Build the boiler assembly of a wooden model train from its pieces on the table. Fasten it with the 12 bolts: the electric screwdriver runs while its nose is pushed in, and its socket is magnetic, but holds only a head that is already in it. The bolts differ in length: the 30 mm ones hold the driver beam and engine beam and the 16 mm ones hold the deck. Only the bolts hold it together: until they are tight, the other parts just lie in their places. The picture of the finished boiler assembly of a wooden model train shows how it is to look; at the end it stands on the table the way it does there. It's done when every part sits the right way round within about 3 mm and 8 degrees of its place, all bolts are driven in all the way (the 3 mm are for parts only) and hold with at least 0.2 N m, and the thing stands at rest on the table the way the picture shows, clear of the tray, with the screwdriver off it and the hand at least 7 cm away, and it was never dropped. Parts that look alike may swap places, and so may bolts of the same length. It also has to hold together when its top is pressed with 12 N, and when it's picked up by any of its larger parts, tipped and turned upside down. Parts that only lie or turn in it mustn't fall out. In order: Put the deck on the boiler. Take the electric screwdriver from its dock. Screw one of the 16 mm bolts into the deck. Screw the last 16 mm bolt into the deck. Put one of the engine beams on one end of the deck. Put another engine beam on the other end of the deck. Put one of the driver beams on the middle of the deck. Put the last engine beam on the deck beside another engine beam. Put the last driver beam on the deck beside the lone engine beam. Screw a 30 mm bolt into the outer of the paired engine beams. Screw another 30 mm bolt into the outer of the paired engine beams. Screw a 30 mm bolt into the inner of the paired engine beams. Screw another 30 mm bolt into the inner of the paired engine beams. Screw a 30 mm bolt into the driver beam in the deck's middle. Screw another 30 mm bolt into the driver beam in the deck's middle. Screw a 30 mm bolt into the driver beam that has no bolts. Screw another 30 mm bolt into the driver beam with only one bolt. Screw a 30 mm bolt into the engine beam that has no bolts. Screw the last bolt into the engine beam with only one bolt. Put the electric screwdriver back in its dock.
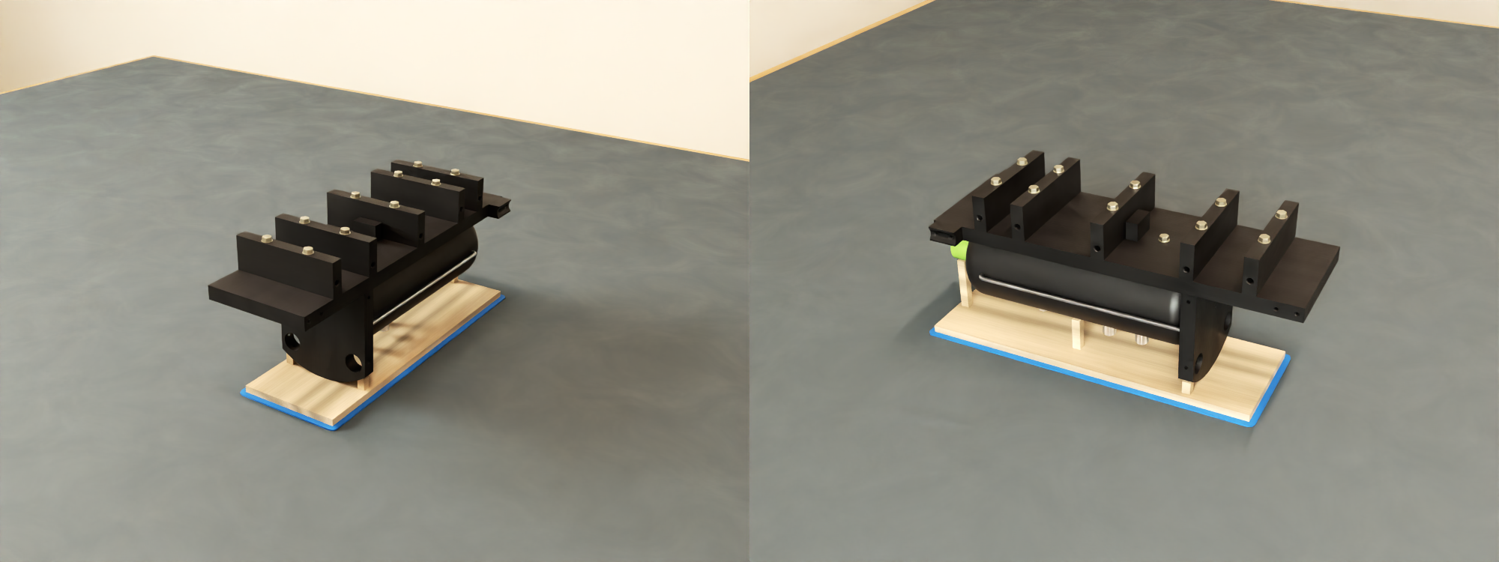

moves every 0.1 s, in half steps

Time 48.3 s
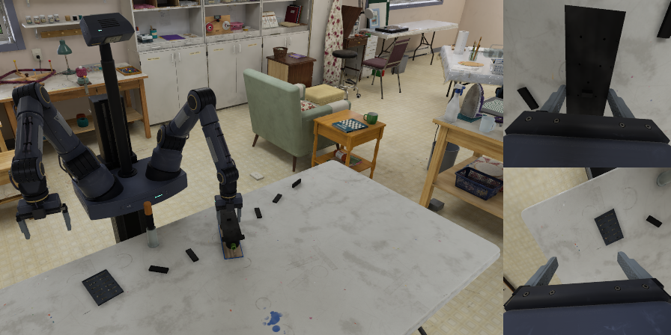C529 R333694488501600500593499536110e309605557 L473747570500600498598500520074e446622605

hold
L502502501
hold
L501502504
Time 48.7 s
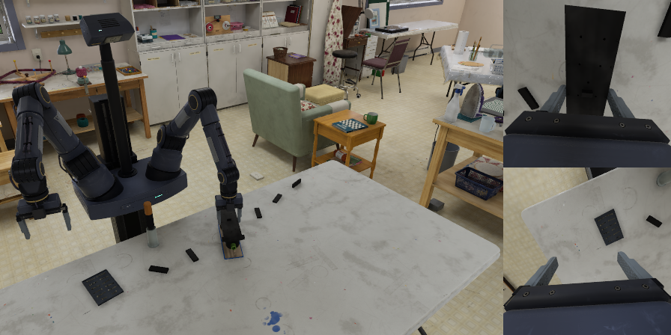C529 R333694488501600500593499536110e309605557 L473747570500600498598501520074e447622605

L497500505
L495500505
L495500504
L494500502
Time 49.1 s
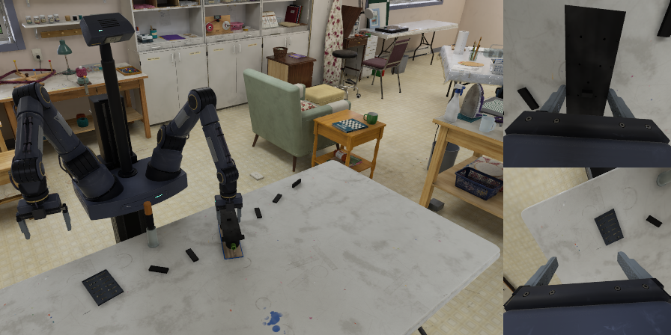C529 R333694488501600500593499536110e309605557 L473747570501600497598500519074e447622606

L494500500
L495500497
L497500497
hold
L498500499
L498500501
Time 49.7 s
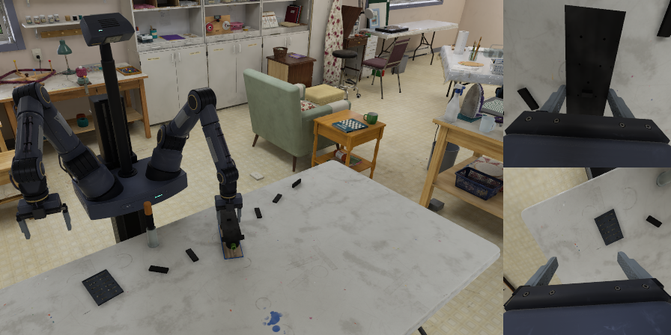C529 R333694488501600500593499536110e309604557 L473747570501600498598500519074e447622605

hold
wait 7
L498500501500498500520
hold
L498498501
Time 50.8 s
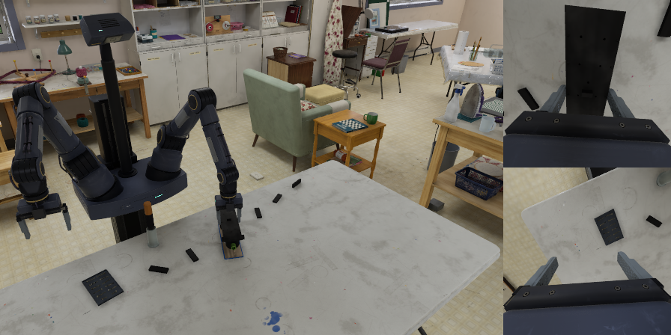C529 R333694488501600500593499536110e309604557 L473747570500600498598500519074e447622605

hold
hold
hold
L499498502
L499496502
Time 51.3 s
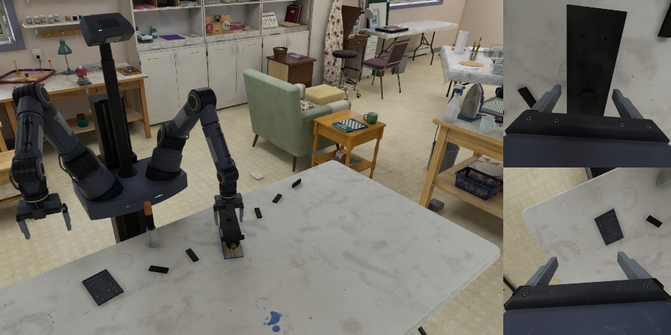C529 R333694488501600500593499536110e309604557 L473747570500600498598500520094e447622605

L499490502
L499480502
L501468504
L501464504
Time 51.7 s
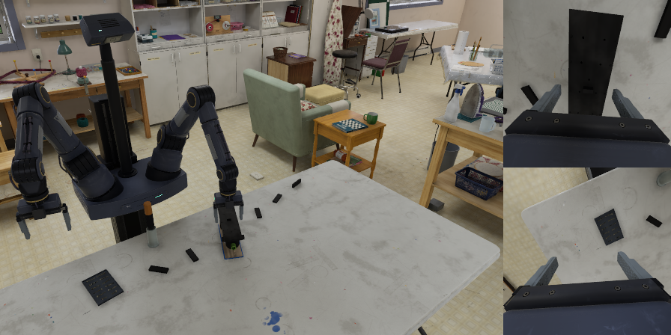C529 R333694488501600500593499536110e309604557 L473743570500600498598500520094e445620608

L501462502
L499468502
L499478502
L499490502
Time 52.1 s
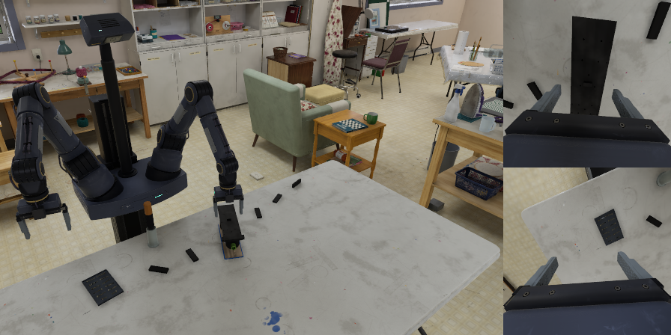C529 R333694488501600500593499536110e309604557 L473736570500600498598500520094e443616611

L501496502
hold
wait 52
L498496501500500500497
L492486502500498500507
